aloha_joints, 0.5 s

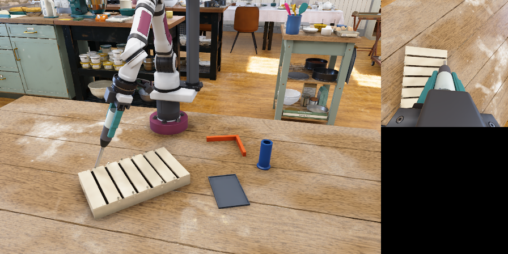R joints -5 22 104 -46 63 52, 409 -58 953, 10 -38 -92, -74 -65 19, 35. Camera 1113 360 1376, -86 -20 -47, -23 97 0
[-0.093, 0.391, 1.807, -0.811, 1.099, 0.911, 0.43]

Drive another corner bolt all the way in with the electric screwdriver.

[-0.062, 0.634, 1.283, -0.591, 1.417, 0.528, 0.01]
